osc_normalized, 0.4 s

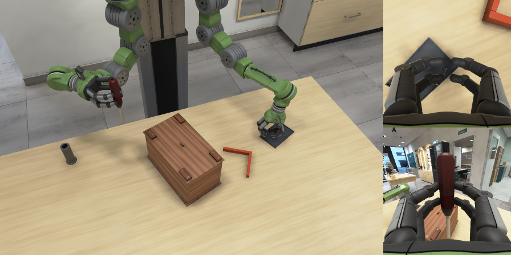R 480 -324 1196, 71 70 7, 71 -71 -3, 23, tips 18 -20 145, 18 19 145, -18 19 145, -18 -20 145. L 550 316 791, 11 -20 -97, -39 -91 14, 10, tips 18 13 131, 18 -13 130, -18 -13 131, -18 13 130. Base. Camera 1341 -361 1988, -61 23 -76, 34 94 0

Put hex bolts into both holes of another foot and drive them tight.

[0.000, 0.000, 0.000, 0.000, 0.000, 0.000, 0.88, 0.000, 0.000, 0.000, 0.000, 0.000, 0.000, 0.000, 0.000, 0.000, 0.000, 0.000, 0.000, 0.002, 0.007, -0.009, -0.004, 0.008, 0.001, 0.84, 0.000, 0.000, 0.000, 0.000, 0.000, 0.000, 0.000, 0.000, 0.000, 0.000, 0.000, 0.000, 0.000, 0.000, 0.000]
